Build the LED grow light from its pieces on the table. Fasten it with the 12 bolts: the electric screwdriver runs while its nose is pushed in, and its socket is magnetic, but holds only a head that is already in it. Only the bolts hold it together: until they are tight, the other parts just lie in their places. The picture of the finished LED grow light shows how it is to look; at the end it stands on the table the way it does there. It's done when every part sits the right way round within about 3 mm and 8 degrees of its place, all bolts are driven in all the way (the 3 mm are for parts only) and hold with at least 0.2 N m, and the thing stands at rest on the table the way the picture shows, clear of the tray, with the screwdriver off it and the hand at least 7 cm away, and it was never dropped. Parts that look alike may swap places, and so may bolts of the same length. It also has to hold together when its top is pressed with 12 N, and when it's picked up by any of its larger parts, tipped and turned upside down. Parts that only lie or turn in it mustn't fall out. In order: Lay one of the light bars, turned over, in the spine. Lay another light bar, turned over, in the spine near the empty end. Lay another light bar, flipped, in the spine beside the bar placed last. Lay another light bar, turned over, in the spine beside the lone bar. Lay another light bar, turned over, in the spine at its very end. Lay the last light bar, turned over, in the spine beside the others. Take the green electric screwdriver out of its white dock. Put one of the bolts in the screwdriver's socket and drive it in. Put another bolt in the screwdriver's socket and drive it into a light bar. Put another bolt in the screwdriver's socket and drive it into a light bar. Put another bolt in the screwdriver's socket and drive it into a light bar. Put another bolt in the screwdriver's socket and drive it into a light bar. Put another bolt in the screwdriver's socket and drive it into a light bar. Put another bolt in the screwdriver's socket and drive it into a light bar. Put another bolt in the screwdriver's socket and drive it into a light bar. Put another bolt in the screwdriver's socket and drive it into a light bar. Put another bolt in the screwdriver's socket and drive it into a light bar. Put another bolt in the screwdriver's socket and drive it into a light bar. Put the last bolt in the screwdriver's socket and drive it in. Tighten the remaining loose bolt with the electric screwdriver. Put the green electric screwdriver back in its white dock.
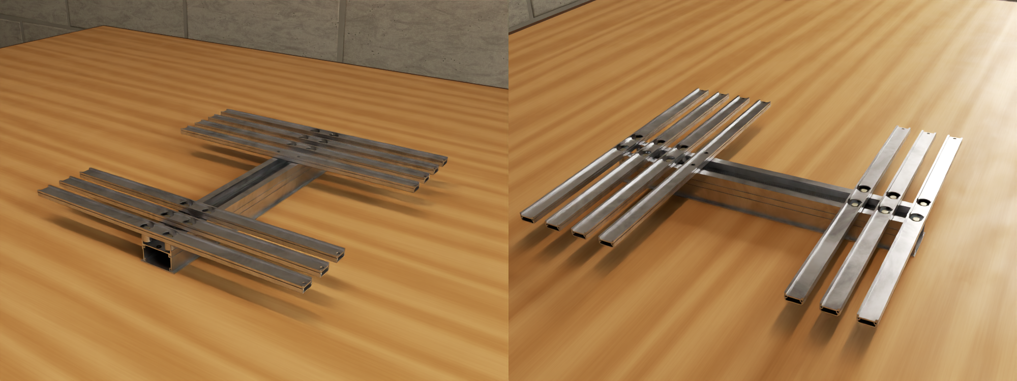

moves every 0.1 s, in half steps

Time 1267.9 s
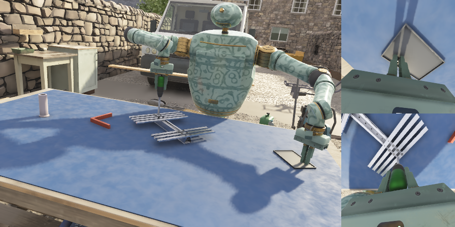C518 R493569568502600499400502505034e445508622 L645611476500600501440500580006e675535537

R500502500 L501496502
R501506502 L500492500
R501508502 L497488499
R500508500 L496486500
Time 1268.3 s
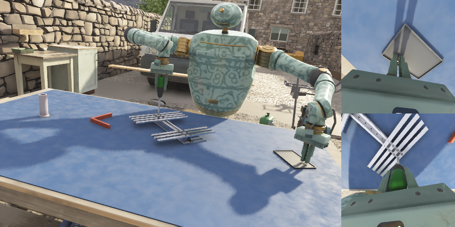C518 R493570568501600499400501505034e445508622 L645610476500600501440500580006e675534537

R500508500 L487490501
L480496499
L478500500
L483504500
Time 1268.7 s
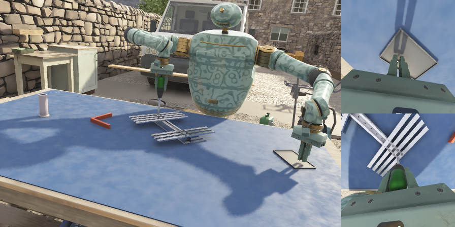C518 R493570568501600499400501505034e446508622 L641609476500600501440500580006e674534536

L489510500
L496512501
R500506500 L498508501
L500504500
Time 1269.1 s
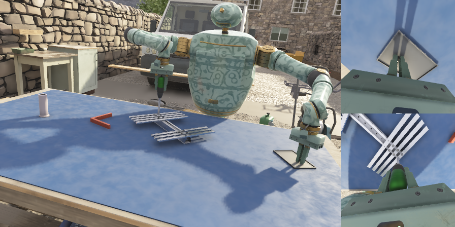C518 R493570568501600499400501505034e446508622 L640611476500600501440500580006e673535536

hold
L500500500500500500506
R501502502
R501498502
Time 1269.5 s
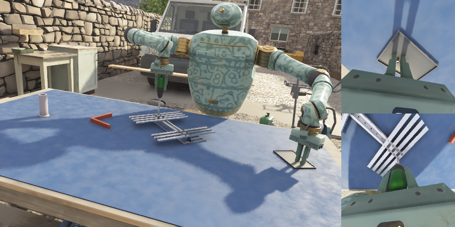C518 R493570568501600499400501505034e446508622 L640611476500600501440500580012e673535536

hold
hold
L503498501500496500500
L506498504500490500500
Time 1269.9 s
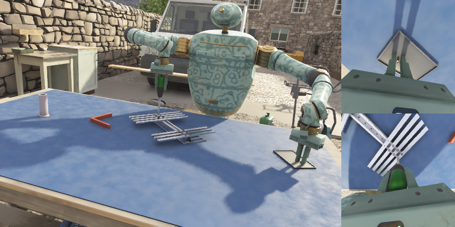C518 R493570568501600499400501505034e445508622 L640611476500600501438500579012e673535536

L508498510500482500500
L511498513500476500500
L513500512500472500500
L513502512500474500500
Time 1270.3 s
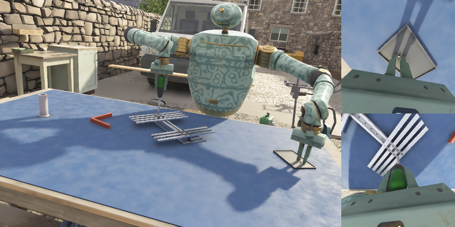C518 R493570568501600499400501505034e445508622 L642611478500600501426500568012e676535538

L507502508500482500500
L504500505
L501498504500498500500
hold
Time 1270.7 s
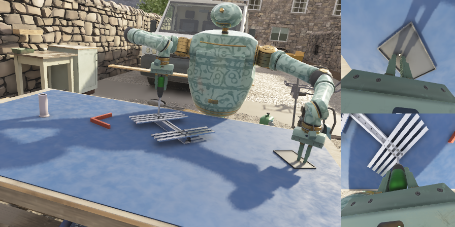C518 R493570568501600499400501505034e445508622 L643611479500600501421500561012e677535539

L500500500
hold
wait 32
L500498500500500500496
hold
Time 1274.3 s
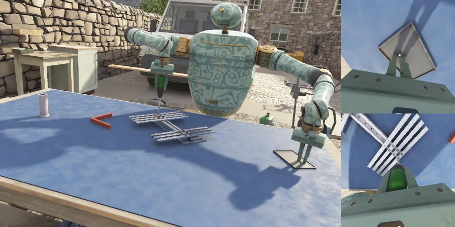C518 R493570568501600499400501505034e445508622 L643611479500600501421500561007e677535539

hold
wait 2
L501500502500500500493
hold
hold
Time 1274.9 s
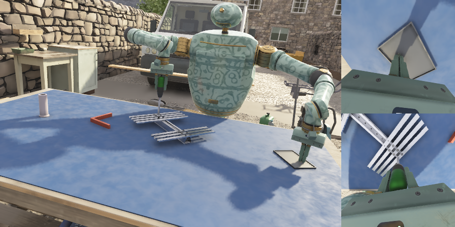C518 R493570568501600499400501505034e445508622 L643611479500600501421500561001e677535539

hold
L500498500
L500492500
L498482501
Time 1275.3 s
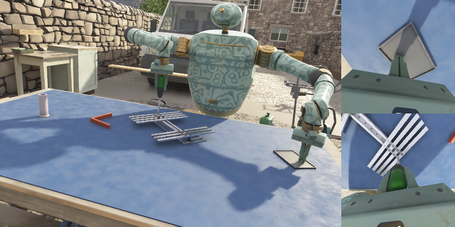C518 R493570568501600499400501505034e445508622 L643610479500600501421500561002e677535539

L498464501
L493448505501502502500
L475442514502506506500
L454448524504510509500
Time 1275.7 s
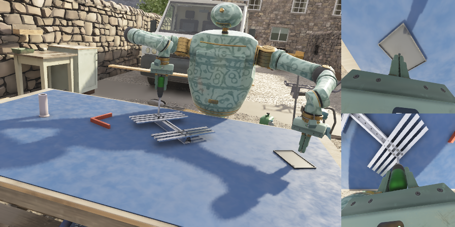C518 R493570568501600499400501505034e445508622 L640600481498600501423497564002e680531540

L428466534503518514500
L409484542505522519500
L398494548504524522500
L395500549503526525500
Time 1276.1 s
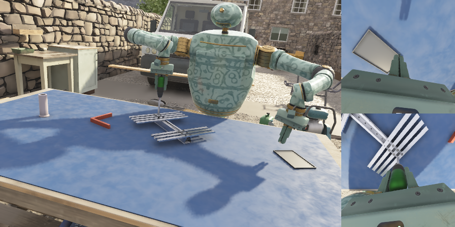C518 R493570568501600499400501505034e445508622 L621596490485599505436486575002e679531539

L397500549501526525500
L395500549501524525500e479514489
L395500549501524525500
L397500549499524526500
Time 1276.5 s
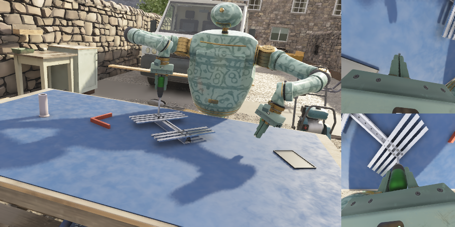C518 R493570568501600499400501505034e446508622 L599596500469595510454476585002e674535537

L398502548497524525500
L398500548497522525500
L397500550496522527500
L397500550496522527500
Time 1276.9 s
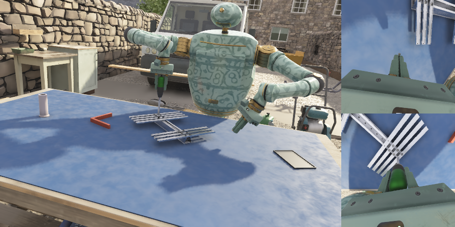C518 R493570568501600499400501505034e446508622 L577597511454588514474472592002e668541535

L397498549493522526500
L397496550493522526500
L399496550491520527500
L400498547491518527500
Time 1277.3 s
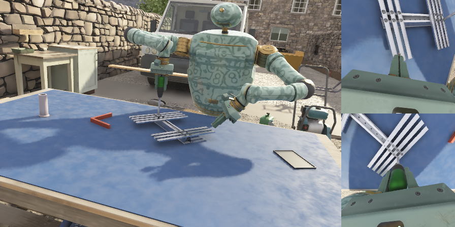C518 R493570568501600499400501505034e445508622 L556596521441579518494474596002e658548533

L397498549489518528500
L397498549489518528500
L397498549489518528500
L398496546487518528500
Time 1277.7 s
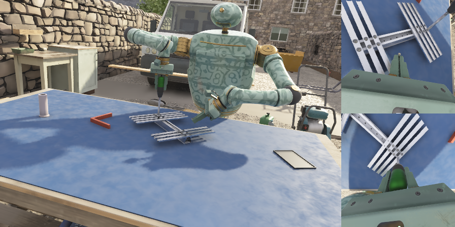C518 R493570568501600499400501505034e445508622 L534596531429567522513482598002e645556534

L400496545487516528500
L402498546487514528500
L410502544487512527500
L424508536489508521500
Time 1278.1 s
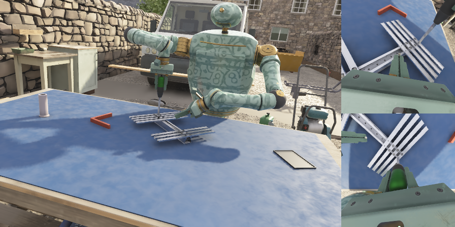C518 R493570568501600499400501505034e445508622 L516596540421556524524493597002e630563537

L449520524493506516500
L473528513495504508500
L491530504
L496526501
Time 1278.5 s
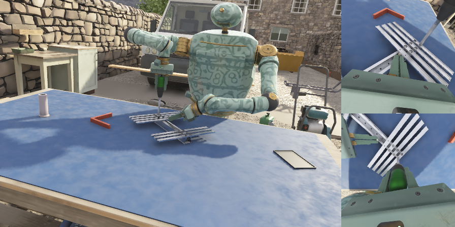C518 R493570568501600499400501505034e446508622 L508602543418551525528499596002e624568541

L500518500
hold
L502504499
L500502500500500500500
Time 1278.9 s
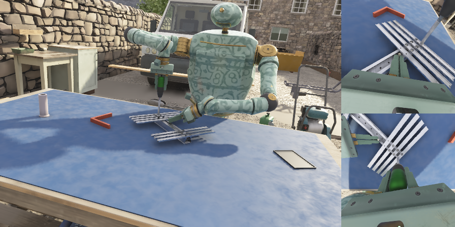C518 R493570568501600499400501505034e445508622 L508603543417551524528499596002e624569542

hold
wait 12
R500500500 L500504500
R500496500 L500506500
R500492500
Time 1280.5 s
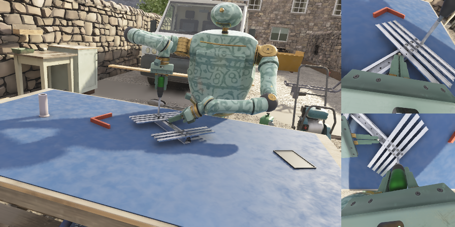C518 R493570568501600499400501505034e445508622 L508603543417550525528499596002e624569542

R500486500
R500482500
R500482500
R500472500
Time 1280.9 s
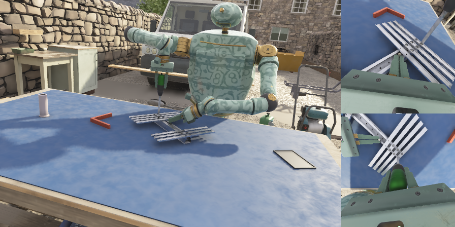C518 R493567568502600499400502505034e446507622 L508603543417550525528499596002e624569542

R501456497
R502454484495500493500 L502504499
R506464466486502482500 L502500499
R507482446478502472500 L500492500
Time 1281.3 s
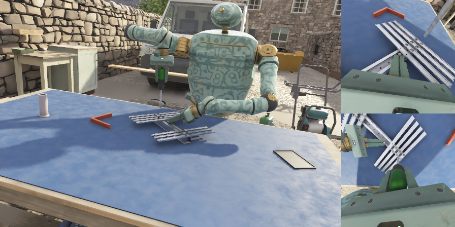C518 R493559564508600495400508505034e446505624 L508603543417551525528499596002e624569542

R509500434474504465500 L500484500
R512512442476502471500 L501484502
R511518461483502479500 L501488502
R507514480491502488500
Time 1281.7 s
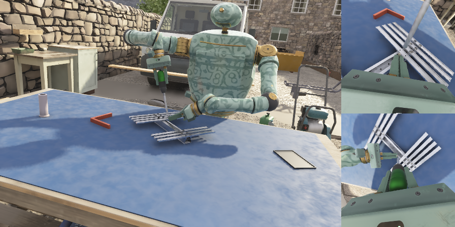C518 R495561552528594479404529504034e444512625 L508600543418551524528499596002e624568541

R504510494
L503498501
hold
L500498500
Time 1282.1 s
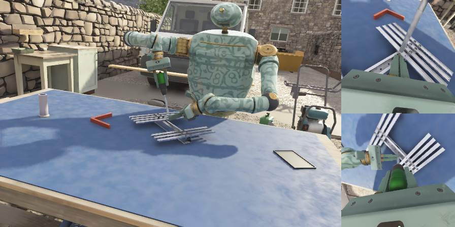C518 R496562552529593478405531504034e444513625 L508600543418551524528499596002e624568541

hold
hold
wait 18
R501500502498496501500
R503504501494488502500
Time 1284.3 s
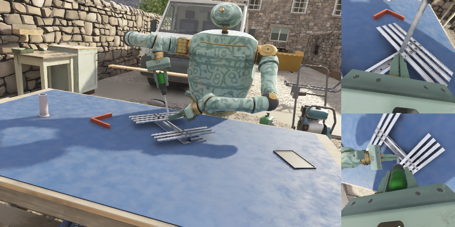C518 R496563552529593478405530503034e444513625 L508600543418551524528499596002e624567541

R504506499495486504500e501494497
R503504501497490503500
R503500501
hold
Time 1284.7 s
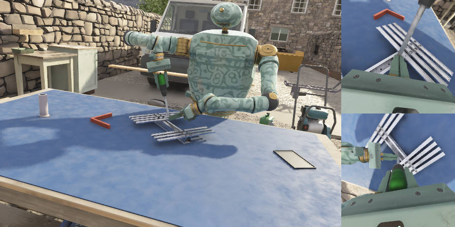C518 R496564551529593478404528495034e444512625 L508600543418551524528499596002e624567541

R502498499 L501498502
R501498497
R500498496502500499500
R499498492506500498500
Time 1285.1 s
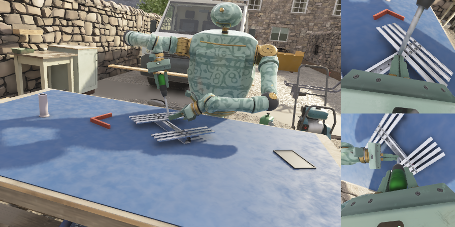C518 R496564551529593479404529495034e444512624 L508600543417551524528499596002e624567541

R498496488508498499500
R499496487508496499500
R501496487509496501500
R501498487511498500500
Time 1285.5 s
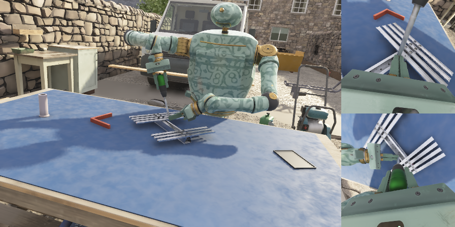C518 R496564548530594485405530495034e446511619 L508600543418551524528499596002e624567541

R499498487508498499500
R500498494504498499500
R500498500500500500500
hold
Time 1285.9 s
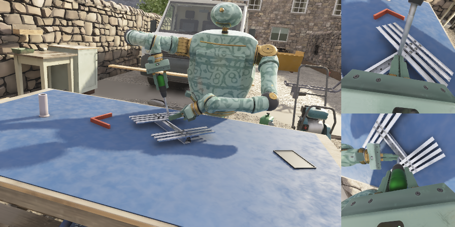C518 R496564546531595491405530495034e447511615 L508600543418551524528499596002e624567541

hold
R502498499
hold
hold
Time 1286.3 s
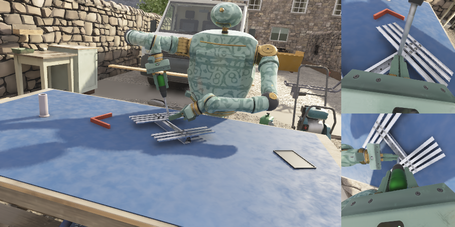C518 R496564546530595491405530495034e447510615 L508600543418551524528499596002e624567541

hold
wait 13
L501498502500500500515
L501498502500500500508
hold
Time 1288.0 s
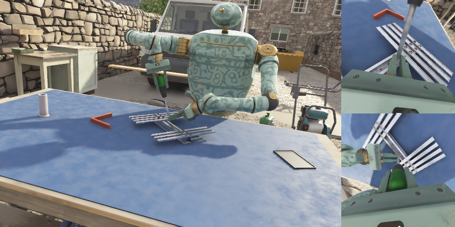C518 R496564546531595491405530495034e447511615 L508600543418551524528499596009e624567541

hold
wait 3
R498492501 L503496501
R496488501 L508490499
R495482504 L518480495
